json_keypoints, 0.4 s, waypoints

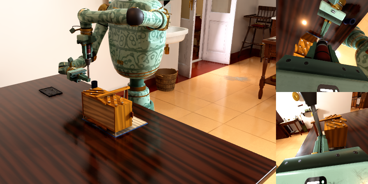R 444 57 177, -9 99 -12, 100 9 0, 2. L 443 66 318, 0 1 -100, -97 -26 0, 35. Base. Camera 1432 1478 757, -65 -67 -36, -72 70 1
{"right": {"points": [455.4, -61.7, 191.0, 433.7, 55.9, 176.7, 455.2, 57.9, 176.7]}, "left": {"points": [443.2, 64.9, 438.0, 416.6, 58.7, 317.9, 470.1, 73.0, 318.1]}, "base": [0.0, 0.0, 0.000]}

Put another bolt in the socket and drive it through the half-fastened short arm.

{"right": {"points": [455.3, -61.4, 188.5, 434.0, 56.3, 174.7, 454.4, 58.2, 174.7]}, "left": {"points": [443.0, 65.1, 436.1, 421.0, 60.0, 316.1, 464.9, 71.6, 316.1]}}
